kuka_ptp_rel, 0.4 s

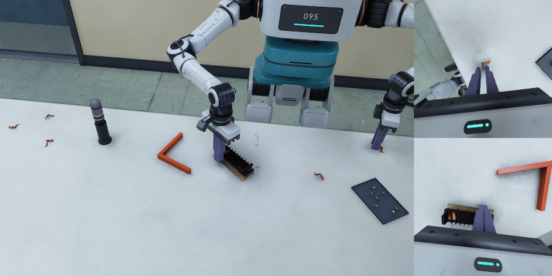R joints 68 39 -64 81 -109 98 -101, 540 -260 28, 1 -1 -100, -67 -74 0, 0. L joints 108 59 -124 119 -90 70 137, 387 274 13, 0 0 -100, 98 -17 0, 14. Torso joints 269. Base. Camera 1391 -180 961, -70 -10 -70, -14 99 0

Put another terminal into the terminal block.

R: PTP_REL {A1 -0.19, A2 0.02, A3 -0.07, A4 -0.04, A5 -0.11, A6 -0.24, A7 -0.05}
R: GRIP(0.2)
